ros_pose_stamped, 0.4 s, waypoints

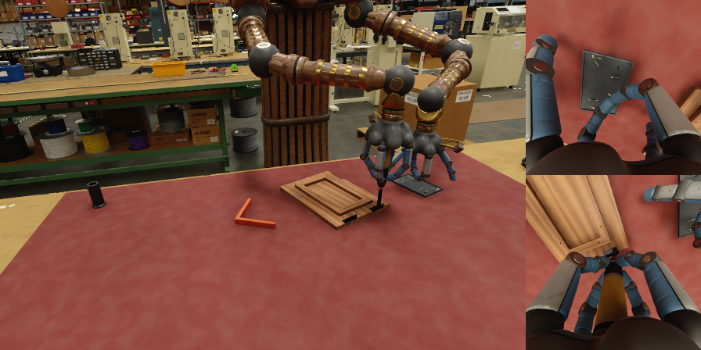R 781 39 131, -4 -2 -100, 71 70 -4, 25, tips 0 -23 178, 23 -2 178, 3 22 178, -21 2 178. L 682 232 42, -1 -1 -100, 97 -23 0, 0, tips 0 7 162, 124 0 173, 0 -7 162, -124 0 173. Base. Camera 1595 -454 589, -89 13 -44, 17 98 -5
right_pose: {position: {x: 0.7810, y: 0.0385, z: 0.1312}, orientation: {x: -0.387, y: -0.922, z: 0.015, w: 0.014}}
right_gripper: {position: 0.0247}
right_thumb: {thumb_x: 0.0000, thumb_y: -0.0225, thumb_z: 0.1785}
right_index: {index_x: 0.0234, index_y: -0.0025, index_z: 0.1781}
right_middle: {middle_x: 0.0028, middle_y: 0.0218, middle_z: 0.1777}
right_ring: {ring_x: -0.0208, ring_y: 0.0022, ring_z: 0.1785}
left_pose: {position: {x: 0.6815, y: 0.2325, z: 0.0415}, orientation: {x: 0.784, y: 0.620, z: -0.004, w: 0.001}}
left_gripper: {position: 0.0000}
left_thumb: {thumb_x: 0.0000, thumb_y: 0.0069, thumb_z: 0.1619}
left_index: {index_x: 0.1235, index_y: 0.0002, index_z: 0.1733}
left_middle: {middle_x: -0.0001, middle_y: -0.0071, middle_z: 0.1619}
left_ring: {ring_x: -0.1242, ring_y: 0.0003, ring_z: 0.1730}
base: {forward: 0.0000, left: 0.0000, turn_left: 0.000}

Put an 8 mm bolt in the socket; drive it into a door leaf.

right_pose: {position: {x: 0.7798, y: 0.0380, z: 0.1227}, orientation: {x: -0.386, y: -0.922, z: 0.016, w: 0.015}}
right_gripper: {position: 0.0095}
right_thumb: {thumb_x: 0.0000, thumb_y: 0.0047, thumb_z: 0.1613}
right_index: {index_x: -0.0140, index_y: -0.0004, index_z: 0.1528}
right_middle: {middle_x: 0.0002, middle_y: -0.0152, middle_z: 0.1519}
right_ring: {ring_x: 0.0173, ring_y: -0.0004, ring_z: 0.1514}
left_pose: {position: {x: 0.6817, y: 0.2324, z: 0.0410}, orientation: {x: 0.784, y: 0.620, z: -0.004, w: 0.001}}
left_thumb: {thumb_x: 0.0000, thumb_y: 0.0058, thumb_z: 0.1602}
left_index: {index_x: 0.1227, index_y: 0.0002, index_z: 0.1731}
left_middle: {middle_x: -0.0008, middle_y: -0.0042, middle_z: 0.1598}
left_ring: {ring_x: -0.1239, ring_y: 0.0003, ring_z: 0.1733}
base: {forward: 0.0000, left: -0.0001, turn_left: 0.000}
